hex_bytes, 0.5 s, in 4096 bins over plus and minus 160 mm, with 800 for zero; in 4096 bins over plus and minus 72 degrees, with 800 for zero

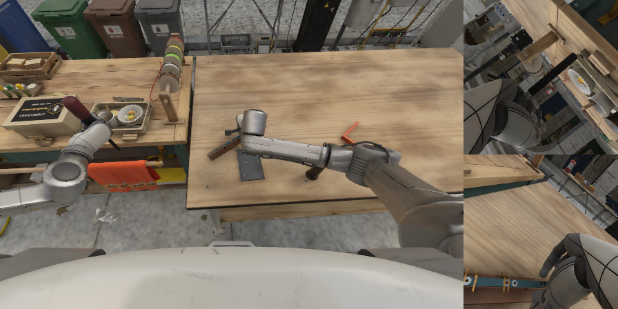R 42 655 503, 0 100 0, -14 0 99, 11, tips 17 32 122, 18 70 123, 7 47 80, -11 43 71. L -452 443 396, -70 8 71, -71 -10 -70, 0, tips 24 -69 112, 22 -46 68, 6 -43 69, -10 -41 63. Base. Head 0 58. Camera 681, 0 85 53, 100 0 0

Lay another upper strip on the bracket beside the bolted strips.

7FD80966B800800800E54800800800800800800800800800800800800800800800800800800FFF8008008008008008007F3800800800800800800800800800800
